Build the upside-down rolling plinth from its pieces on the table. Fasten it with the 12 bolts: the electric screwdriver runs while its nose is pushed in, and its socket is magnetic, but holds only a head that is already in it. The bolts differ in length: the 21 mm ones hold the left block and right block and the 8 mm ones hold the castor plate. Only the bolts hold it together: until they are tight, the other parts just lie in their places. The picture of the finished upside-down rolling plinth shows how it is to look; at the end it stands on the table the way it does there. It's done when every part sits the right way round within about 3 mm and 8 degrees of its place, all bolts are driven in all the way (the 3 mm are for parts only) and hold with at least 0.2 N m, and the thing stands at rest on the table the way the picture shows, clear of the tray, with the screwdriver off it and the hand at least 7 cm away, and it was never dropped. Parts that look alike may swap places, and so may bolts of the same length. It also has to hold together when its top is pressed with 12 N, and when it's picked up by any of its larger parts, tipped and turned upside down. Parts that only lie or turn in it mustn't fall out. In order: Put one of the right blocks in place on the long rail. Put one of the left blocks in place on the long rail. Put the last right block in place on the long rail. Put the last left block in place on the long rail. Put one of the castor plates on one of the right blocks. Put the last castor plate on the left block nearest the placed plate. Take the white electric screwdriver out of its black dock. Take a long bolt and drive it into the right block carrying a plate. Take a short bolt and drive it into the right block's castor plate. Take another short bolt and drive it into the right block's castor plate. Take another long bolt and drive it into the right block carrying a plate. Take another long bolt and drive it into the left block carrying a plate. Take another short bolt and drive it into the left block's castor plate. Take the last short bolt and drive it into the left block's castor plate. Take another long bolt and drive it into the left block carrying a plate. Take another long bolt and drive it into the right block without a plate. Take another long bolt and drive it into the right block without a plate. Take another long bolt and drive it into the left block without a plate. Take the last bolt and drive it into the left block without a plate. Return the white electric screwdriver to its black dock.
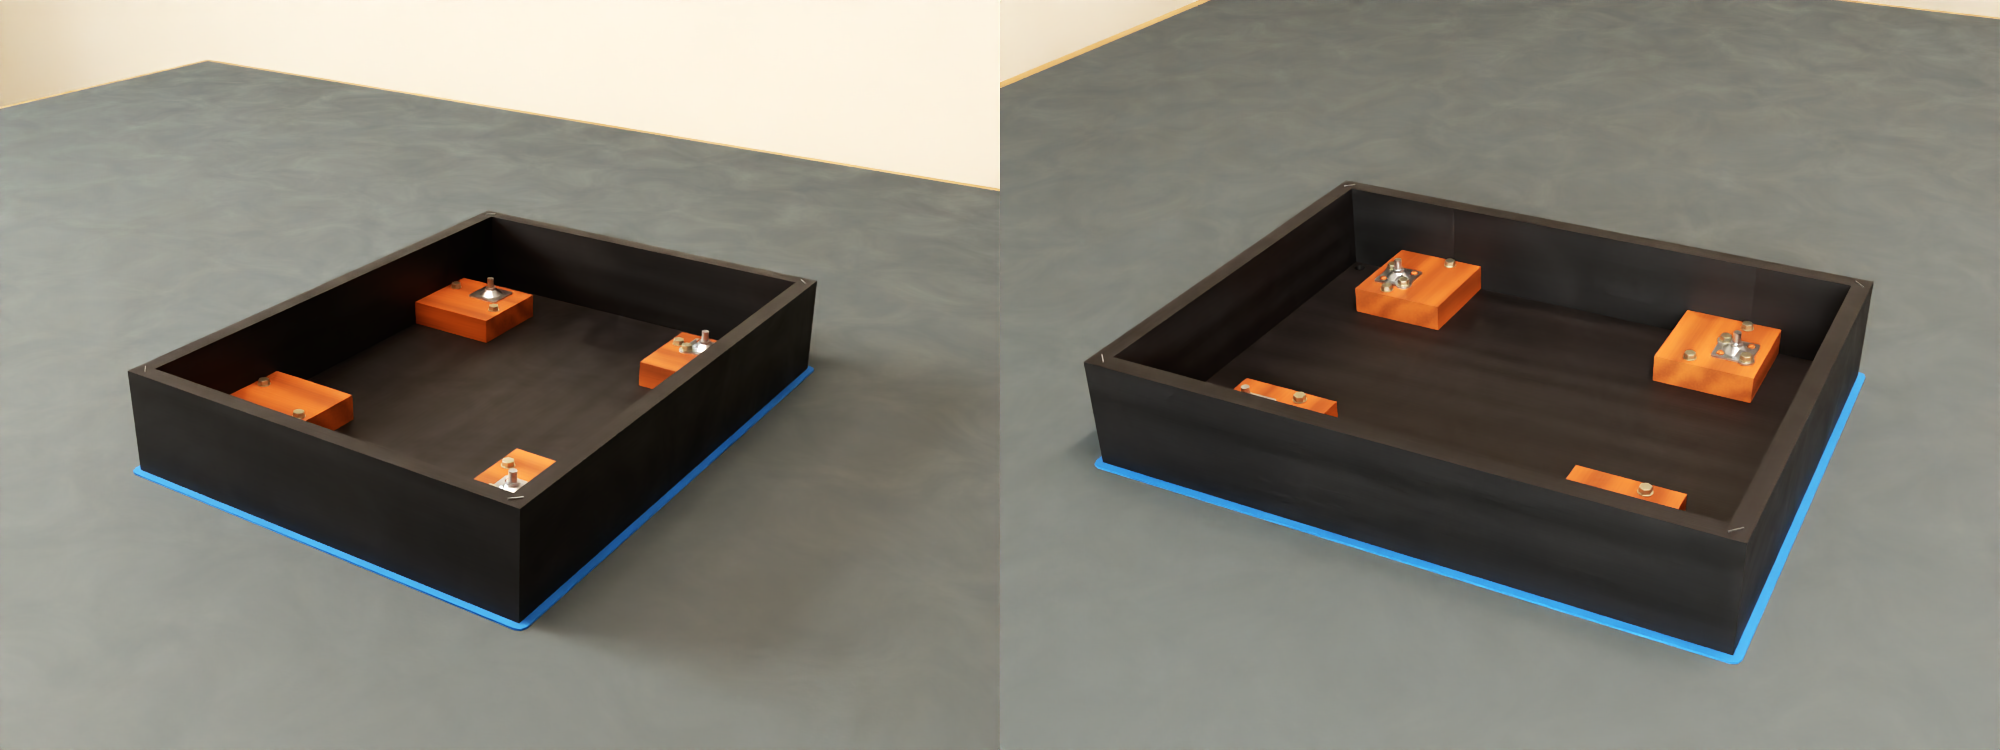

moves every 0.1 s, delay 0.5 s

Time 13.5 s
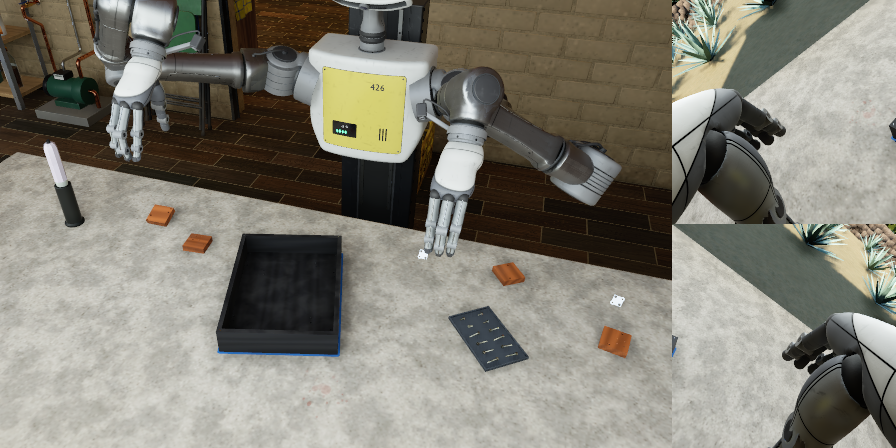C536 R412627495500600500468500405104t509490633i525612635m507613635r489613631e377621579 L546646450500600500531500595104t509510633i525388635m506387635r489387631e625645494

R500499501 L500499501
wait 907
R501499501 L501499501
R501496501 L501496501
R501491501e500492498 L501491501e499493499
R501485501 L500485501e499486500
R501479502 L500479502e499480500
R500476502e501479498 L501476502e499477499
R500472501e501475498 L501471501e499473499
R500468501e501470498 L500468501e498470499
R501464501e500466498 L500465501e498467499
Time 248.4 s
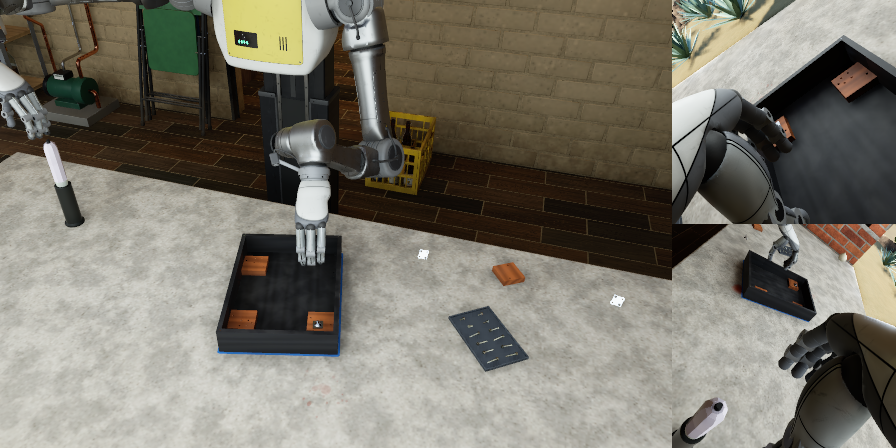C536 R329641536500600499588500452079t511504634i525598636m506599636r489599631e304596632 L486689488503600500500500600057t513486634i525412635m507413635r489412631e528682574

hold
hold
hold
hold
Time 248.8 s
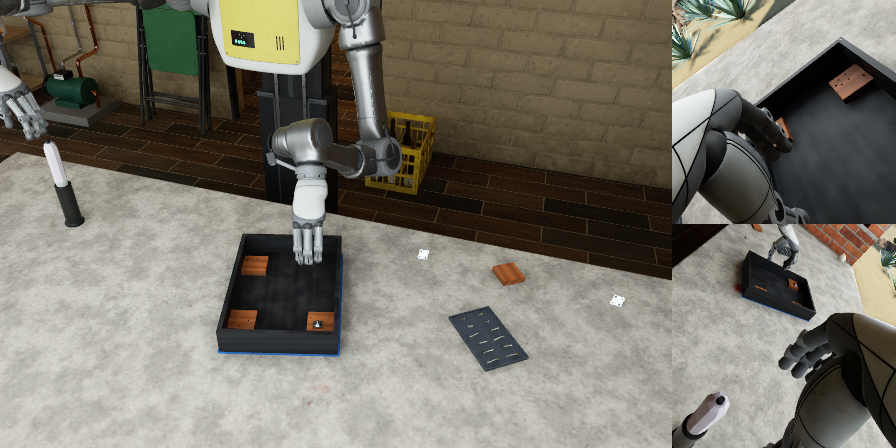C536 R328641536500600499588499452079t511504634i525598636m506599636r489599631e303596632 L485689488503600500500500600057t513486634i525412635m507413635r489412631e528682574

hold
hold
hold
hold
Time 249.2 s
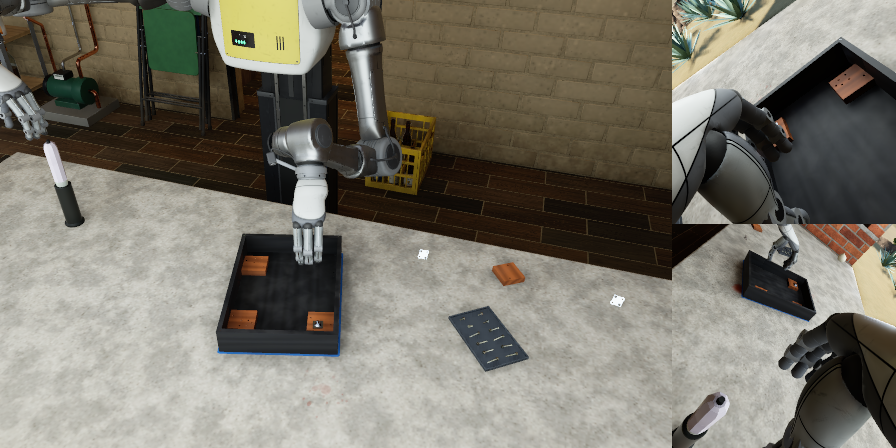C536 R328641536501600499588499452079t511504634i525598636m506599636r489599631e303596632 L485688488503600499500501600057t513486634i525412635m507413635r489412631e528682574

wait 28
L503499501
L511499502500503500500
L522499502500507500500t500501500i500499500m500499500r500499500
L536499504500512501500
L547499506500515501500t500502500m500498500
L553498506500517501500m500499500
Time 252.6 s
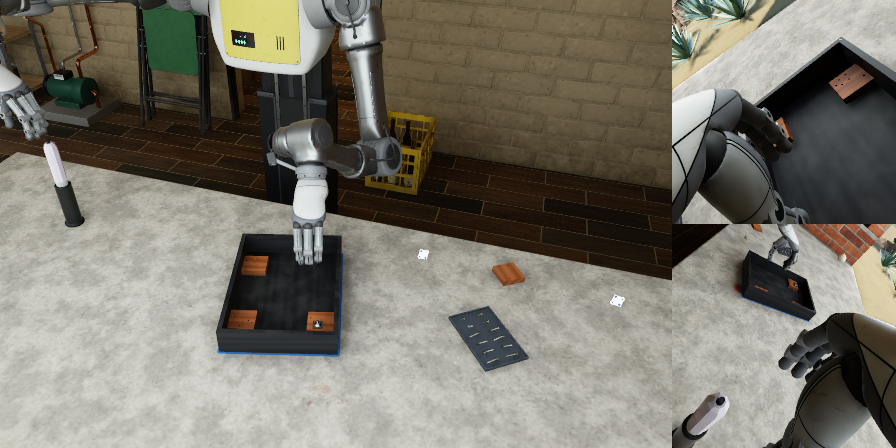C536 R328641536501600499588499452079t511504634i525598636m506599636r489599631e303596632 L485688488503600499500501600057t513486634i525412635m507413635r489412631e528682574

L554497506500518501500i500499500m500499500r500499500
L555498506500518501500t500501500m500499500
L556499506500517501500t500502500i500498500m500498500r500498500
L557499505500517500500
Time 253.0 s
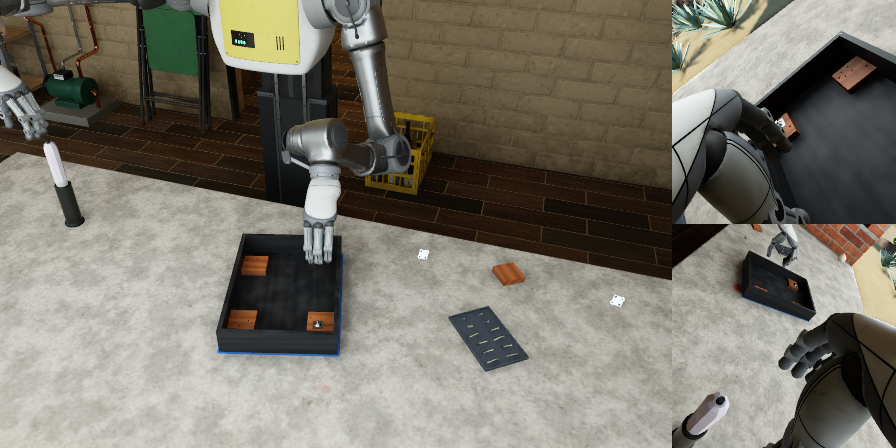C536 R328641536501600499588499452079t511504634i525598636m506599636r489599631e303596632 L496688489503600499513500599058t513486634i525412635m507412635r489411631e542680579

L556499505501517500500i500498500r500498500
L556498505501517501500t500501500
L556497506500518501500t500502500i500498500m500499500r500498500e533471510
L556497506500518501500
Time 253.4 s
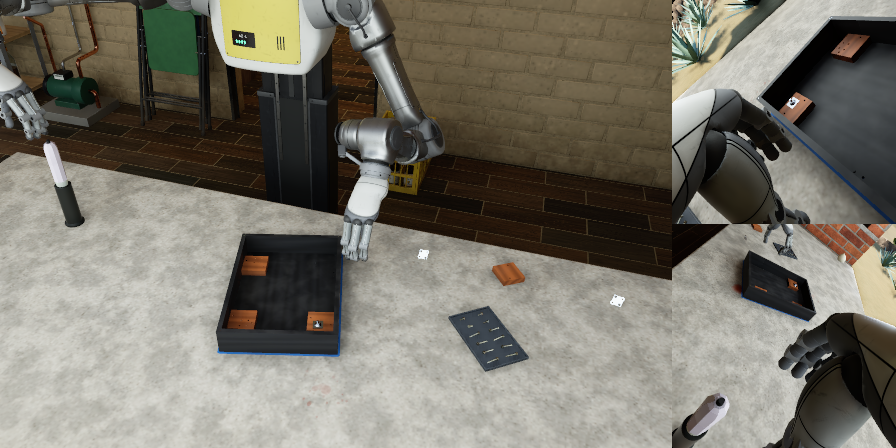C536 R328641536501600499588499452079t511504634i525598636m506599636r489599631e303596632 L519688491502600499539500592061t512488634i524411635m507410635r489410631e565671587

L555497505501517500500m500498500
L555497505501517500500
L556498506500517500500t500501500i500499500m500498500r500499500e515477494
L555499506500517500500
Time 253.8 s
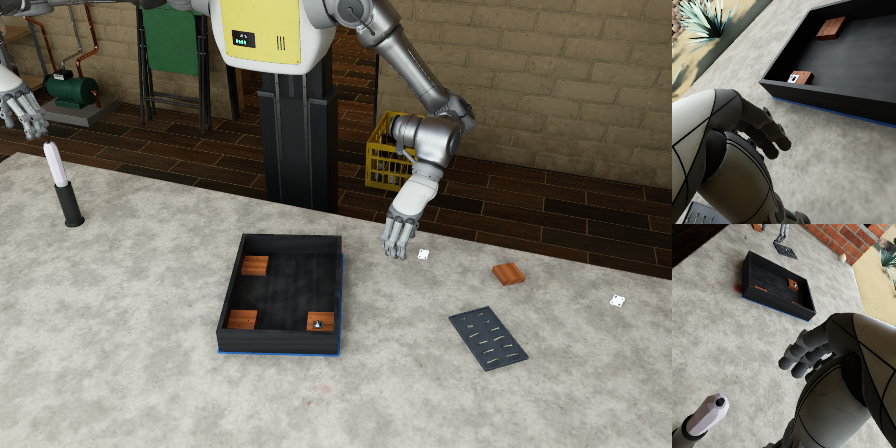C536 R328641536501600499588499452079t511504634i525598636m506599636r489599631e303596632 L543687493501600499562500579064t512489634i525409635m507409635r489408631e582658593

L553499505501518500500t500502500i500498500m500498500r500498500
L553499505501518500500m500499500
L551502506501517499500
L539514506501513499500
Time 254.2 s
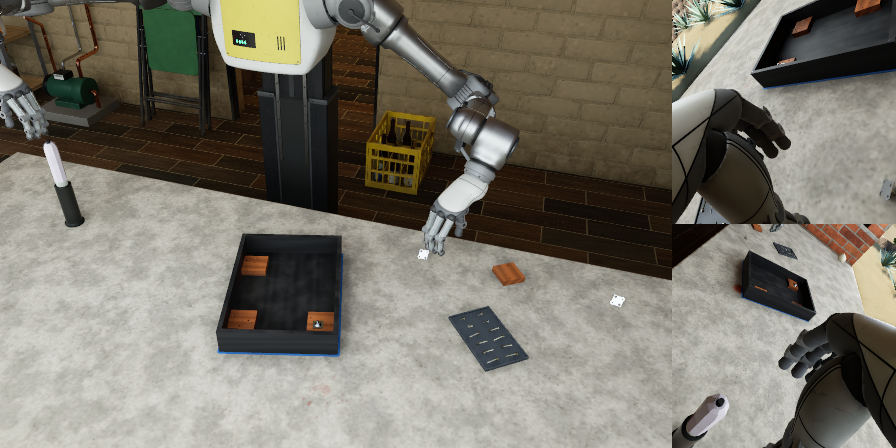C536 R328641536501600499588499452079t511504634i525598636m506599636r489599631e303596632 L566687495500600499580500560067t512491634i524408635m507407635r489407631e591647593

L526526504501509499500
L513530502
L503526501
L499515501
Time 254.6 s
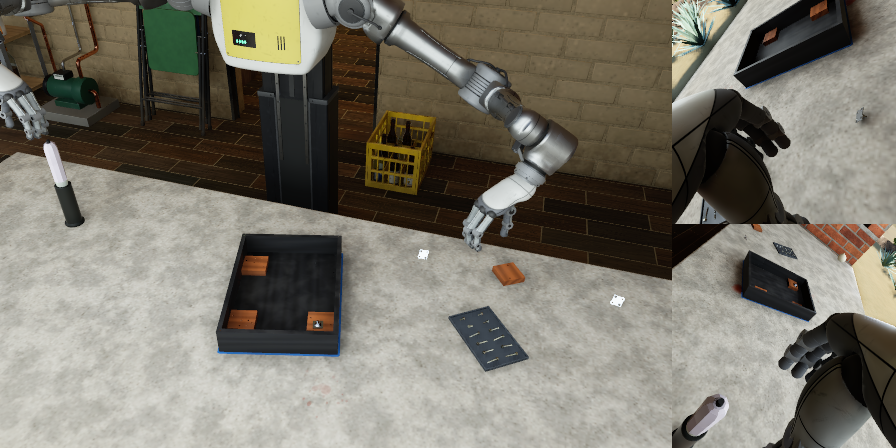C536 R328641536500600499588499452079t511504634i525598636m506599636r489599631e303596632 L589687496499600499593501537070t512492634i525406635m507406635r489405631e595638586

L498504501
hold
hold
hold
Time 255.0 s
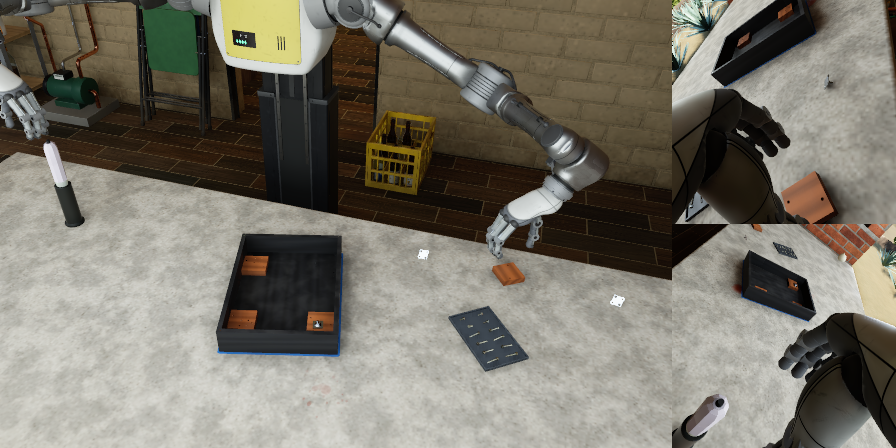C536 R328641536500600499588499452079t511504634i525598636m506599636r489599631e303596632 L599697497499600500596501527070t512492634i525406635m507406635r489405631e592639580

hold
L500499501
hold
hold
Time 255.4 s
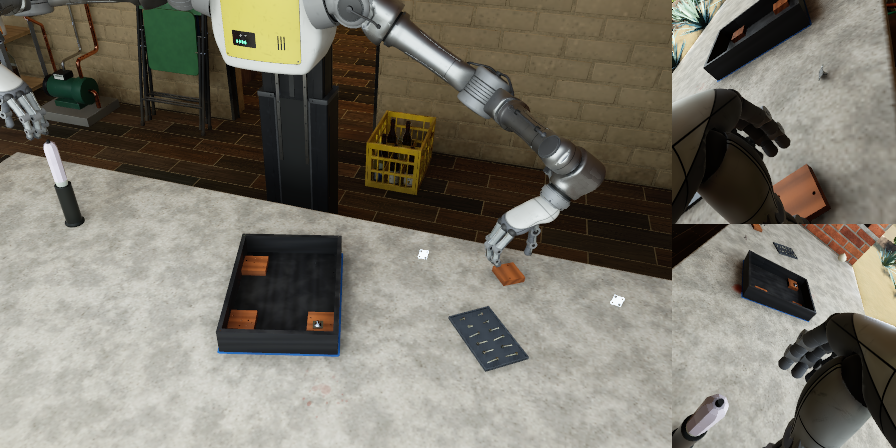C536 R328641536500600499588499452079t511504634i525598636m506599636r489599631e303596632 L599700497500600500596501527070t512492634i525406635m507406635r489405631e592640580

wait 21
L499504500
L499511500t500499500i500501500m500501500r500501500
L499517499t500496500i500502500
L500519499499500500500t500491500i500505500m500503500r500504500
L500517499t501483499i500510500m500505500
L500513500t501475496i499515499m500509499
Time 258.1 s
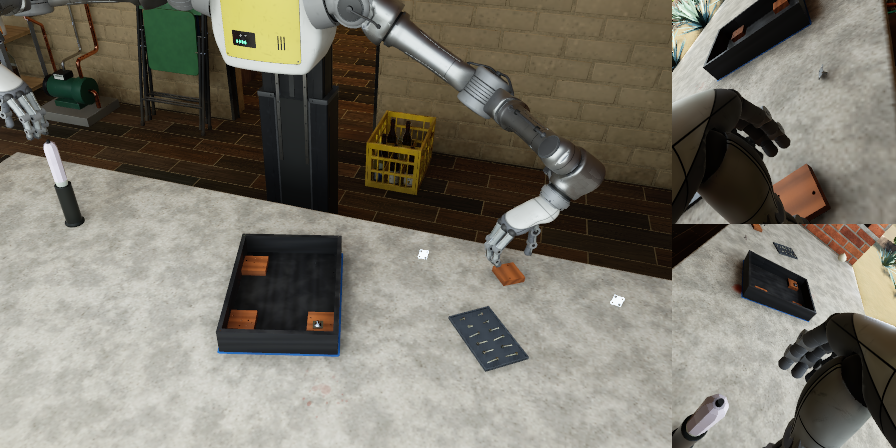C536 R328641536500600499588499452079t511504634i525598636m506599636r489599631e303596632 L599700497500600500596500527070t512492634i525406635m507406635r489405631e591640580

L500507501t499505500i500498500m500501500
Lt498513500
Lt499502501i501501500m500500501r500501500
Lt501484498i500510499m500505500r500505500
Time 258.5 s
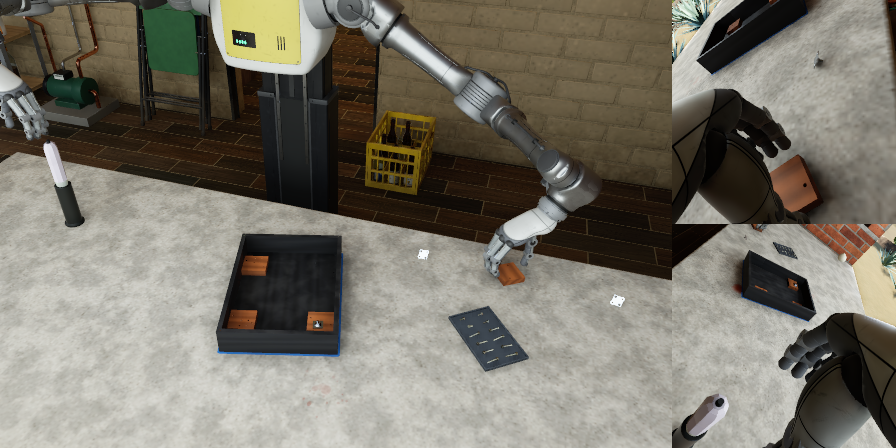C536 R328641536500600499588499452079t511504634i525598636m506599636r489599631e303596632 L599708496499600499596501527057t513484634i524411635m507409635r489408631e589643577

Lt503471495i499516498m500508499r500508500
Lt502472493i499515498m500508498r500508500
Lt501476494i499515498r500504500
Lt502475494i499517498m500508499
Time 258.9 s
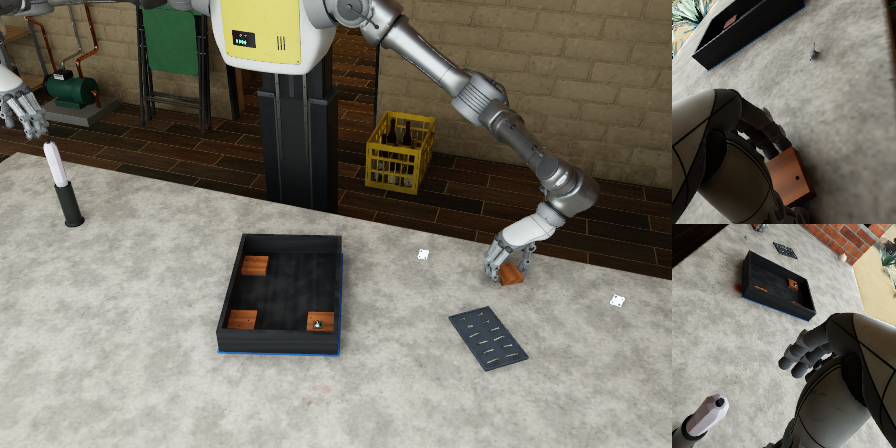C536 R328641536500600499588499452079t511504634i525598636m506599636r489599631e303596632 L599710496500600499596501527060t512487634i525411635m507410635r489409631e588643576

Lt502475494
Lt502475493i499516497
Lt502474493
Lt502474493
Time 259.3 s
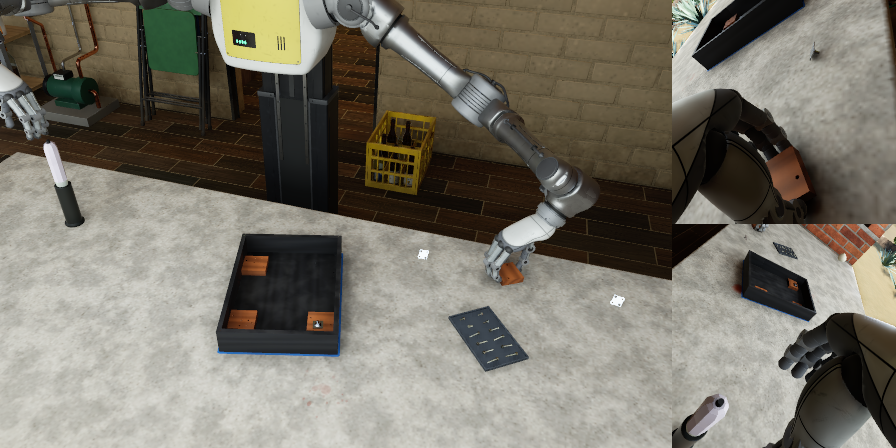C536 R328641536500600499588499452079t511504634i525598636m506599636r489599631e303596632 L599710496500600499596501527046t514477634i525415635m507414635r489414631e588643577

Lt501474493
Lt501474493
L499491501t501474493
L499480501t501474493
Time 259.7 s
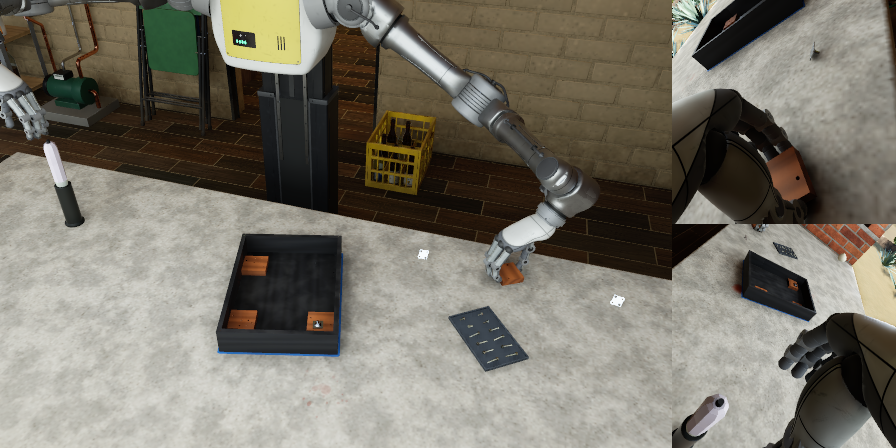C536 R328641536500600499588499452079t511504634i525598636m506599636r489599631e303596632 L599710496500600499596501527046t514478634i525416635m507415635r489414631e588643577

L497467501t501474493
L493458502501498500500t501474493
L480462501501493500500t501474493
L464474501500488501500t501474493
L451486502500484501500t501474493
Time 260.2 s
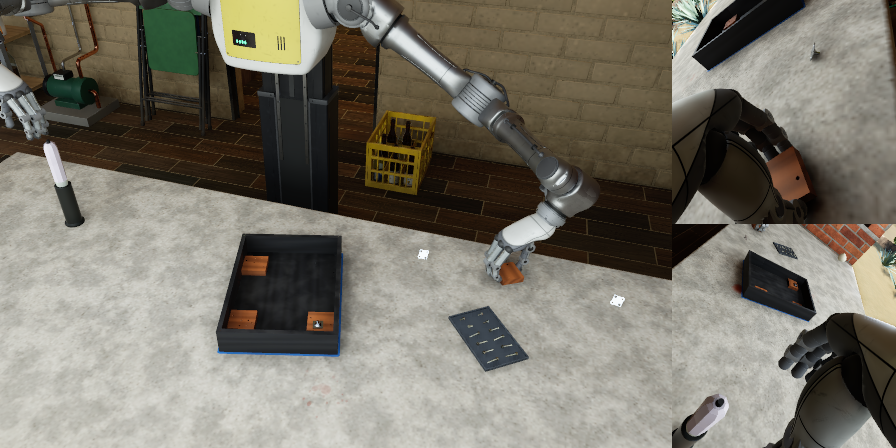C536 R328641536500600499588499452079t511504634i525598636m506599636r489599631e303596632 L599708496500600499596501527046t514478634i525416635m507415635r489414631e589642578

L445494502500483501500t501474493
L444498502500482501500t501474493
L444499501499482501500t501474493
L444498500499482501500t501474493
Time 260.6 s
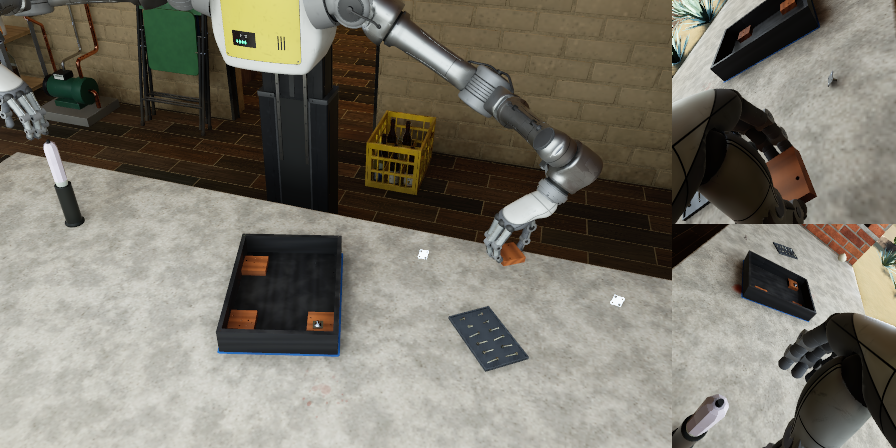C536 R328641536500600499588499452079t511504634i525598636m506599636r489599631e303596632 L593693496501600500594499533046t514478634i525416635m507415635r489414631e593641586

L445497500499482501500t501474493e482525506
L446498500499482501500t501475493
L446500500499483501500t501475493
L445500501500483500500t501475493e469531494
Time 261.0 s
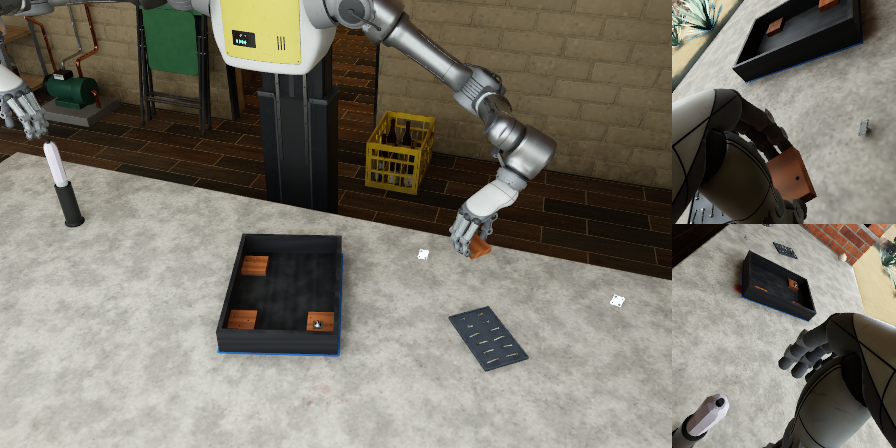C536 R328641536500600499588499452079t511504634i525598636m506599636r489599631e303596631 L570691497501600501583499556046t514478634i525416635m507415635r489414631e591648595

L446499502500483500500t501475493
L445498501499482500500t501475493r500504499
L445498500499482501500t501475493
L445498501500483500500t501475493
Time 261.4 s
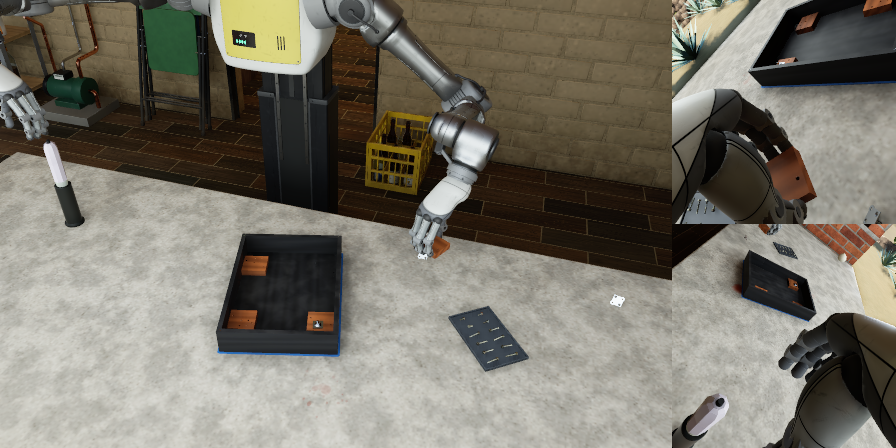C536 R328641536500600499588499452079t511504634i525598636m506599636r489599631e303596631 L547690497500600500565500576046t514478634i525416635m507415635r489414631e582659597

L446498502500483500500t501474493r500503500e447526483
L447500502500482500500t501474493
L448501501500483500500t501475493
L456508501500486499500t501475493
